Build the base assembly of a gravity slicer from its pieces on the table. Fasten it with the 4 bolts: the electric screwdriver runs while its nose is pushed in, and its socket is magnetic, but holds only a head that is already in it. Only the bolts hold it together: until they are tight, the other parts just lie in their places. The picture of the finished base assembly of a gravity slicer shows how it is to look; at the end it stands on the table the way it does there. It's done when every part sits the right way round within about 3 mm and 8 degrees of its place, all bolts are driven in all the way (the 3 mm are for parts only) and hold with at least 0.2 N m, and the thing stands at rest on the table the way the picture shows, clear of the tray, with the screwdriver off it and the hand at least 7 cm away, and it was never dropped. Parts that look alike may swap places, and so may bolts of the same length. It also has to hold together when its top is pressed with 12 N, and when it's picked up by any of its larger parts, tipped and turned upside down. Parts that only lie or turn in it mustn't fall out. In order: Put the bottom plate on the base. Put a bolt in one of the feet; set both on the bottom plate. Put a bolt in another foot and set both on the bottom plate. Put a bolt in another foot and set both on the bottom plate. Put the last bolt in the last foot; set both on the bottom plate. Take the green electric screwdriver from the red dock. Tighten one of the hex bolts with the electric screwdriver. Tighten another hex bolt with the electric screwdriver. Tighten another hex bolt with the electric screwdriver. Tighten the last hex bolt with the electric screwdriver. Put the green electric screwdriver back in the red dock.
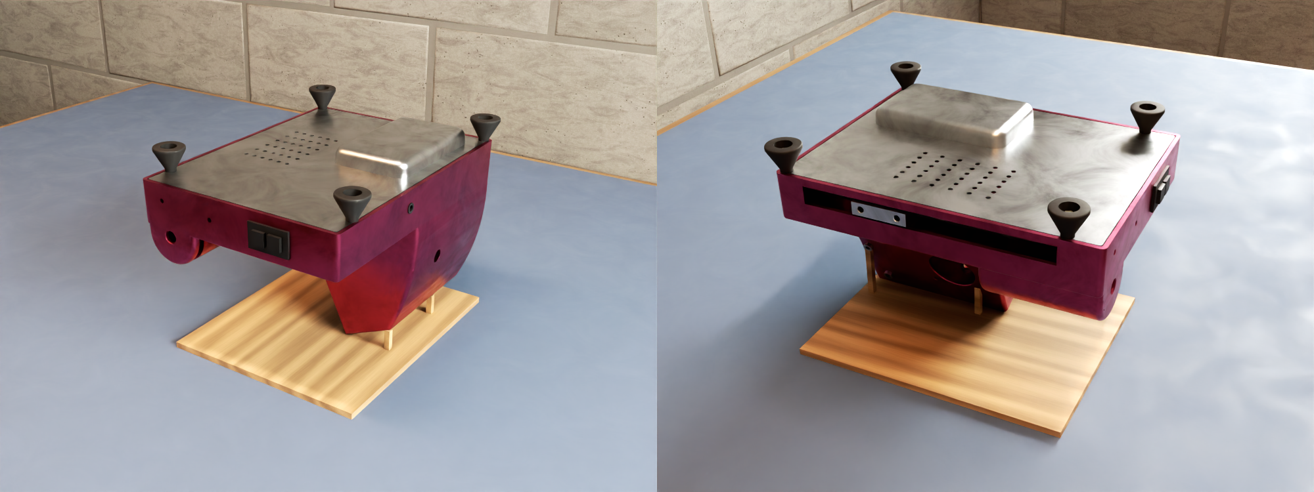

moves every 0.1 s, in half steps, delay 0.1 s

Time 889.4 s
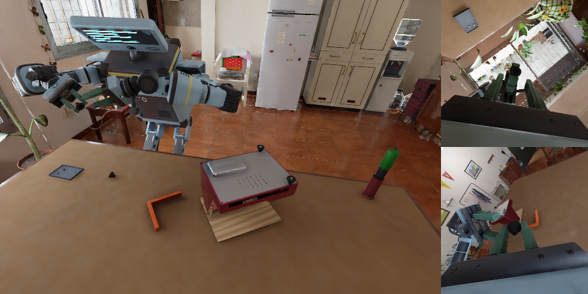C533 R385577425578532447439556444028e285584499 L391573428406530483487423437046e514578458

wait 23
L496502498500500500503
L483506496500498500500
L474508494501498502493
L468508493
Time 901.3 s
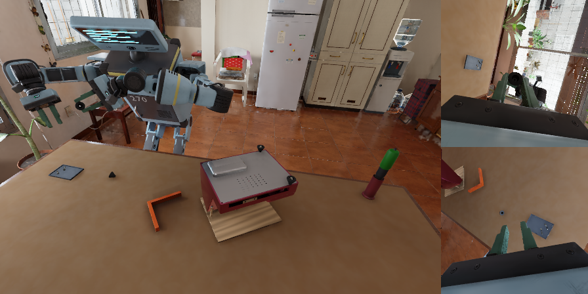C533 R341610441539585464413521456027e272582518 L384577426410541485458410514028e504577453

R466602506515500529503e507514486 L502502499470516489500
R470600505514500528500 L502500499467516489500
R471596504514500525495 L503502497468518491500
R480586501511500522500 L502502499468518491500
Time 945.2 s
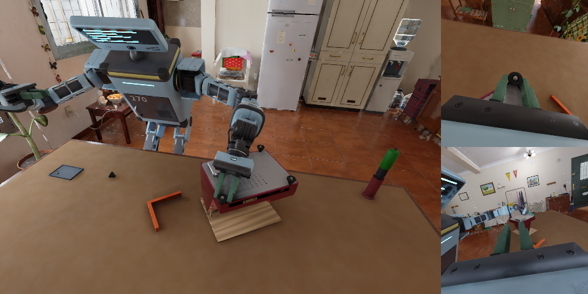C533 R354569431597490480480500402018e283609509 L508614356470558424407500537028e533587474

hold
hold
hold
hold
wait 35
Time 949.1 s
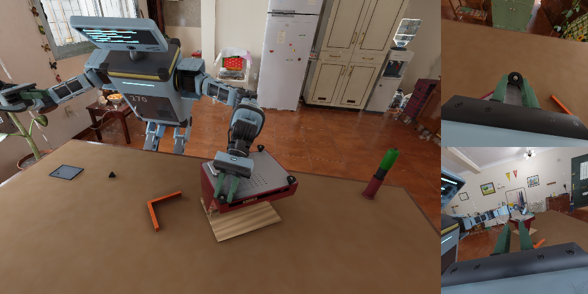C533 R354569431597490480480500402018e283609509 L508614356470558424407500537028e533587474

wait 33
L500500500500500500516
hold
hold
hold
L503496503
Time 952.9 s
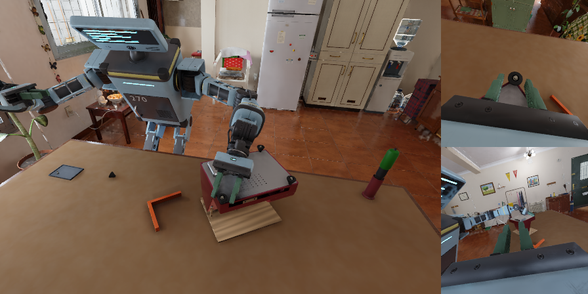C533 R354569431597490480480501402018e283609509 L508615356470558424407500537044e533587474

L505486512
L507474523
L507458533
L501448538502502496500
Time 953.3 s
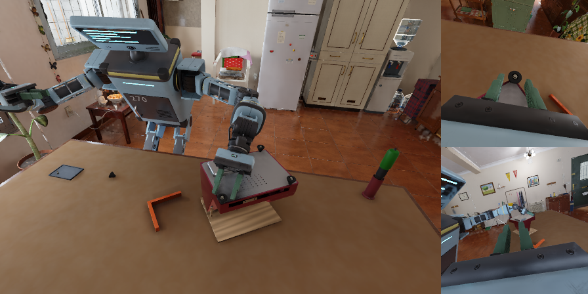C533 R354569431597490480480500402018e283609509 L509611359470558424407500537044e537585478

L483448538504506486500
L459454538507510478500
L443466538511514472500
L436478542512516471500
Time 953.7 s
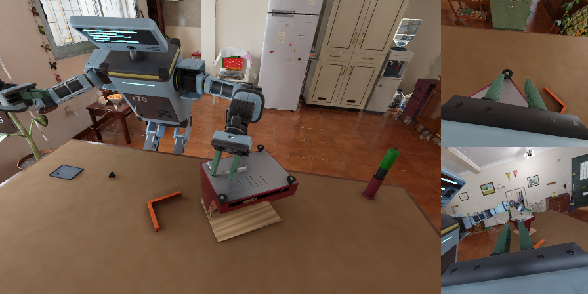C533 R354569431597490480480500402018e283609509 L504600368473563428410509542044e538581480

L427486544514518470500
L420490545514518470504
L414494548513518473500
L411500547513518475500
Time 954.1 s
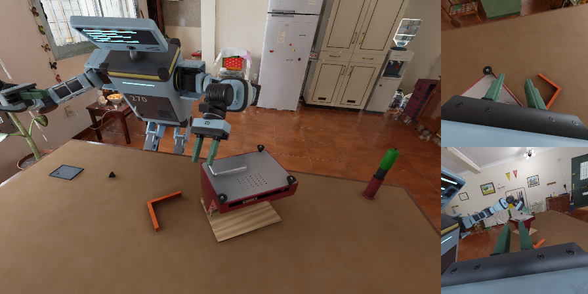C533 R354569431597490480480500402018e283609509 L488597378480575437420524554048e535578476

L413504546514518477497e471480469
Re500500500 L411506547513516478500
L410510549511516480500e464482465
L410518549514518480500
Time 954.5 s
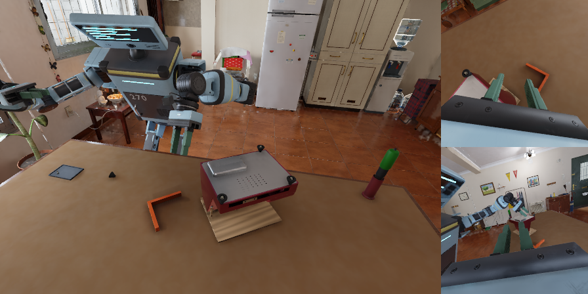C533 R354569431597490480480501402018e283609509 L469598388486583446432532566045e528575469

L409506547513518481500
L411522550516518481500
R500500500 L414520548513518484500
L414522545513518484500e442486463
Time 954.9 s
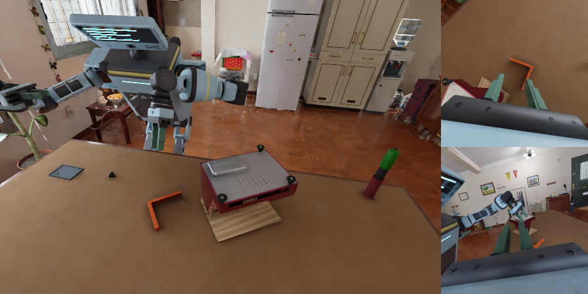C533 R354569431597490480480501402018e283608509 L450601399492589456447534578045e517572460

Re497506497 L412526544513518484500
L410528543514518485504e428490462
L413534543515518484500
L414522538514518485500
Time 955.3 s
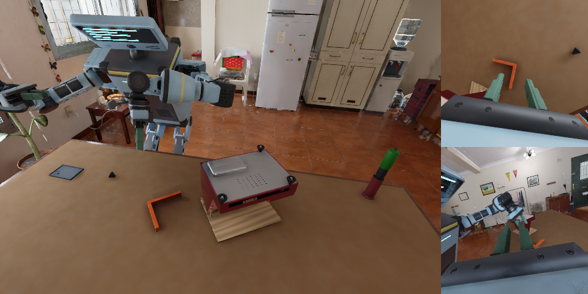C533 R354569431597490480480501402018e283608509 L431607409498594465462531587049e501570452

L415542542517520486497
L416544541517522486500
L419550541518522487500
L423554540518522487500
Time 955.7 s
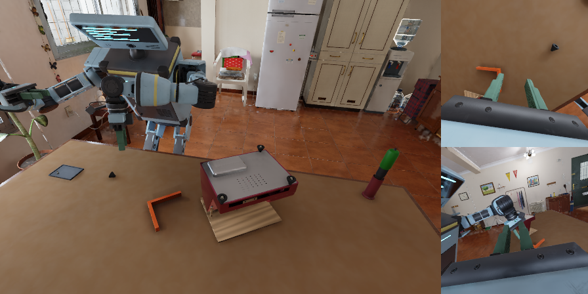C533 R354569431597490480480500402018e283608509 L413615418504597477479524595046e483573447

L428558539518522487500
L432560537521524487500
L444562533519522489500
L457560527516520491500
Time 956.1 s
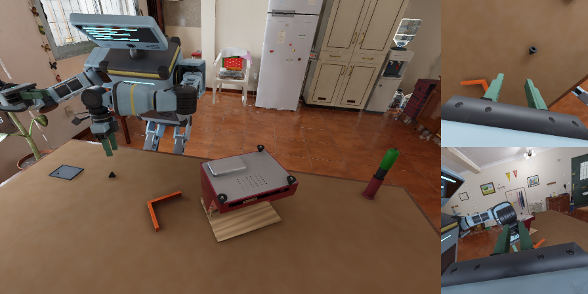C533 R354569431597490480480500402018e283608509 L398628426511599490497511599046e466579446

L467560520515518493500
L475560517512514495500
L481558511506508498500
L487554506
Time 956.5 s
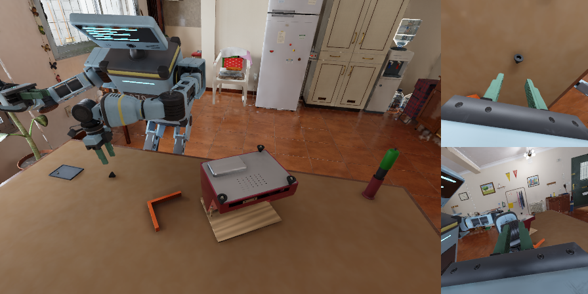C533 R354569431597490480480500402018e283608509 L391641431516599498509501600046e457585447

L491540502
L496524501500500500500
L500512500
hold
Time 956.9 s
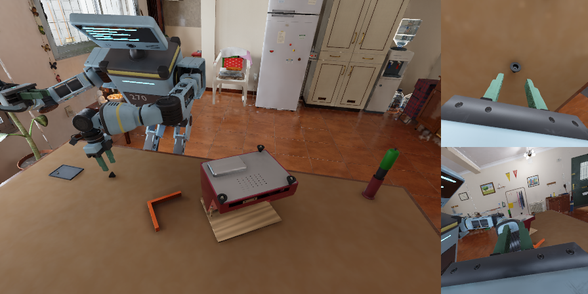C533 R354569431597490480480500402018e283608509 L389649432516599498510500599046e456589448

hold
hold
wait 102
L500506500500500500497
L500522500
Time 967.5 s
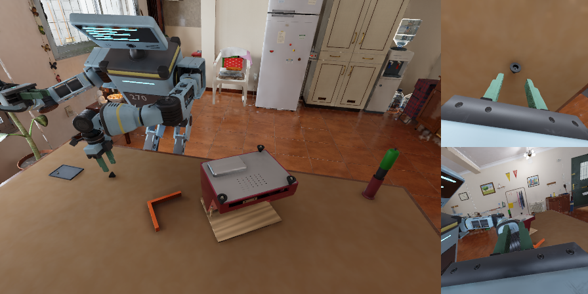C533 R354569431597490480480500402018e283608509 L390649431516599498510500600046e456589448

L500536500500500500504
L498542501
L498540501
L500530500
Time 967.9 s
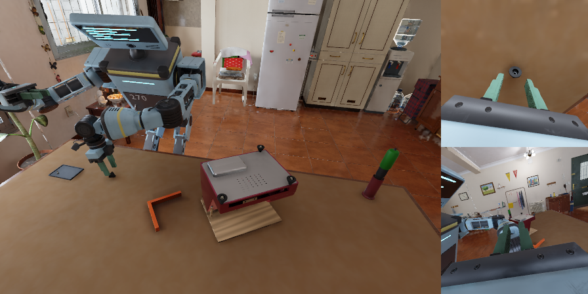C533 R354569431597490480480501402018e283608509 L389656431516599498510500600046e455593448

L502518499
hold
hold
L500500500500500500460
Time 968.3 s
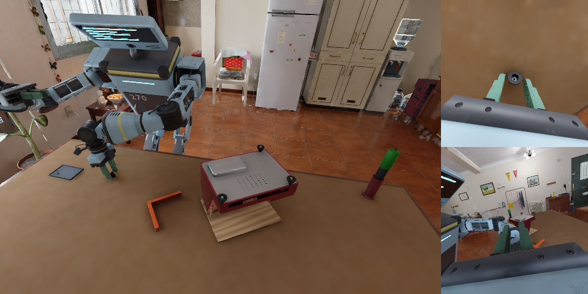C533 R354569431597490480480500402018e283608509 L390660431516599498510500600040e455594449

hold
hold
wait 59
R500502500501500502500 L500496500
R497508500507502508500 L500482500
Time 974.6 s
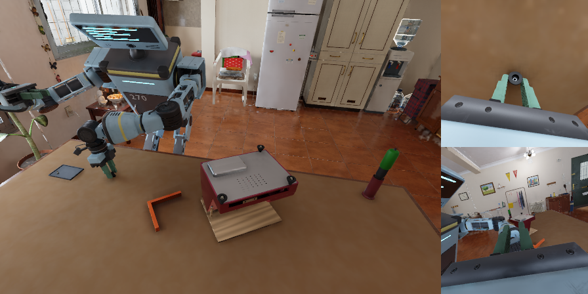C533 R354569431597490480480501402018e283608509 L390660431516599498510500600028e455594449

R493516501512502514500 L500462500501500502500
R489522502518504521500 L500434497500500506500
R489528502522506526504 L499414496498498510500
R489528502523508527500 L496402495499496517500
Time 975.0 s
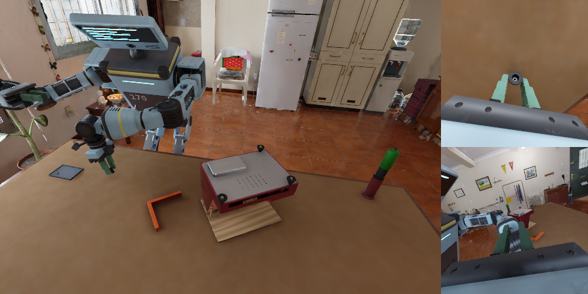C533 R352573431597504477477508403018e279602511 L390649431513599498510501600028e458588447

R486532502525508529500 L495402497498496523500
R483536502523510530500 L493400492496496530500
R483540502522510529500 L492398494496496532500
R481544503522512529500 L493398492497494534500
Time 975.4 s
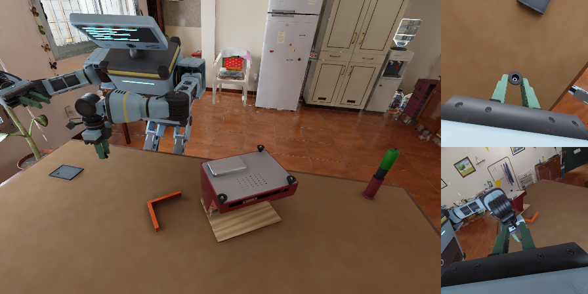C533 R349580431592528473467520408022e276595513 L388628430495600496506505600028e468580446

R479548503522512529500 L496402493497494534500
R479548503522514529500 L498406491499494535500
R479550503522514529500 L498412494499494535500
R476554502521516527500 L498418494497494537500
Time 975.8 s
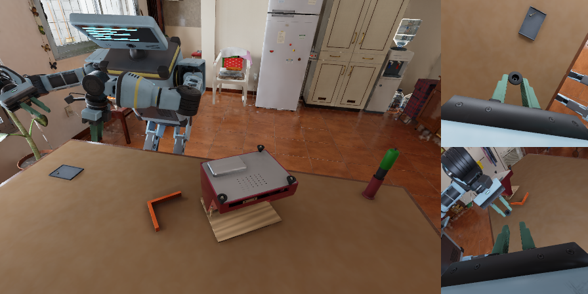C533 R344590432581551472454527415022e274590515 L387607428470595494500507600028e478576446

R474558504521516527504 L496422493497496537500
R474560501519516528500 L495432491500496537500
R476562500518518527500 L495440491500496537500
R477564501518518527500 L496448493500496537500
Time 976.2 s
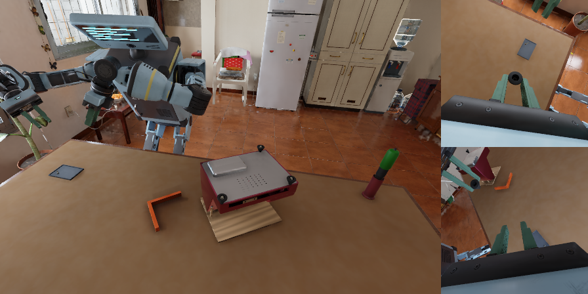C533 R339603432566570472439528426026e274588516 L387591427446583491495507600028e486577447

R476566502516518528500e500488497 L498452494500496537500
R477566501516520528500 L496460495500496537500
R477568501516522528503 L496468495500496534500e532524509
R479570503514520528500 L496478495501498526500
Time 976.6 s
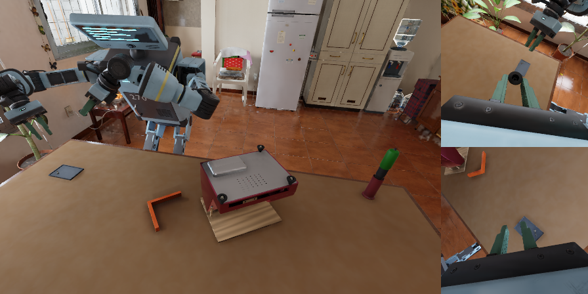C533 R334617433546585474424523440026e275587514 L386581426425566489490505599028e493582449

R480570504514520528495 L499486498500500516500
R480574504514522528500 L499494498501500507500
R483574502511522528500
R486574502509520526500
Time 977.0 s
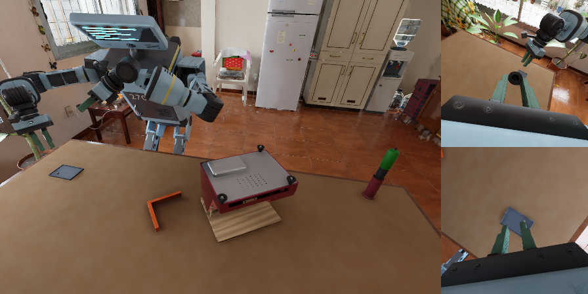C533 R330633434524594477412511455024e277588511 L385578425419558490489503599028e494584450

R489570502507518523500
R491566502505512515500
R496560501502506509500
R497544500
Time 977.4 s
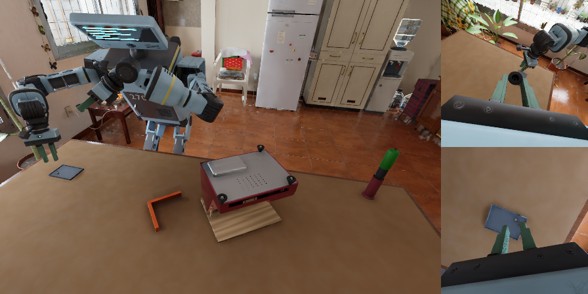C533 R327648434508598481406501465024e279593508 L385578425419558490489503599028e494584450

R498528501
hold
R498504501
hold
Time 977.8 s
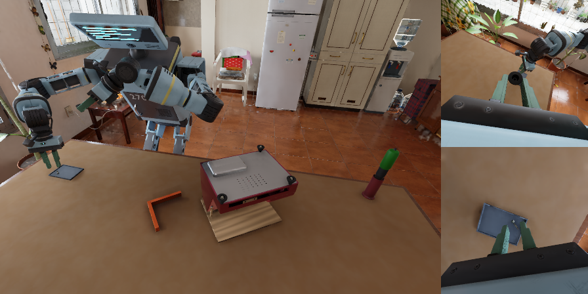C533 R327653434507598480406500466024e279594508 L385578425419558490489503599028e494584450

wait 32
R500500500500500500495
R503508497
R506520492500500500496
R509530489
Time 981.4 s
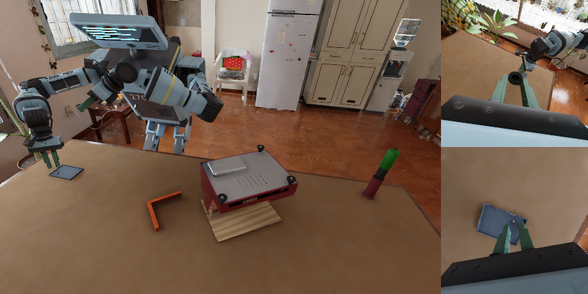C533 R327654434507598480406500465015e280595508 L385578425419558490489503599028e494584450

R508532491
R506528495
R502518499
R500510500
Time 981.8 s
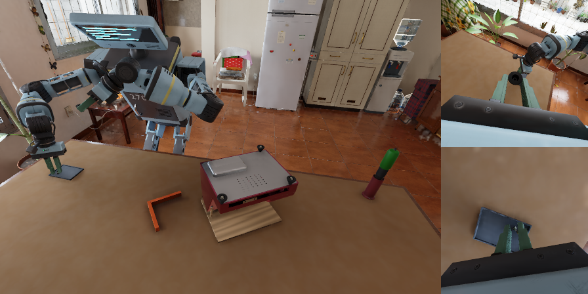C533 R329660432507598480406500465015e282598506 L385578425419558490489503599028e494584449

hold
R500502500
R500500500500500500485
hold
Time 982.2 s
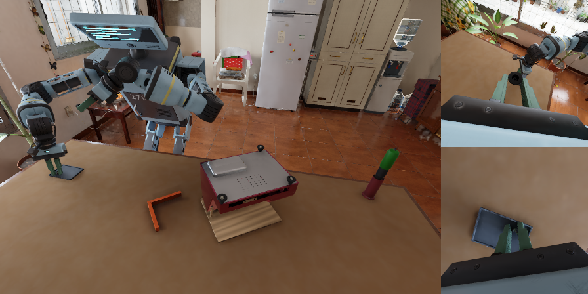C533 R329661432507598480406500465015e282598506 L385578425419558490489503599028e494584449

hold
R500502500
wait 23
R500500500
R500488500
R502472499e496482498
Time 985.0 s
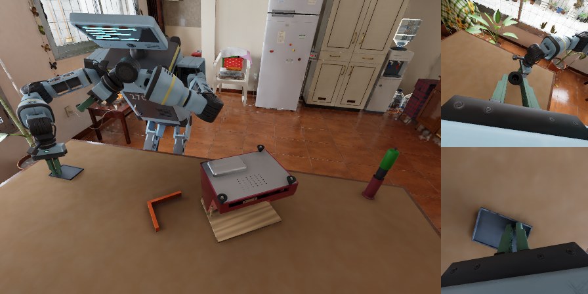C533 R329661432507598480406500465008e282598506 L385578425419558490489503599028e494584450

R506444498498496494500
R510418499497494487500
R516404500496490480500
R520406501493486474500
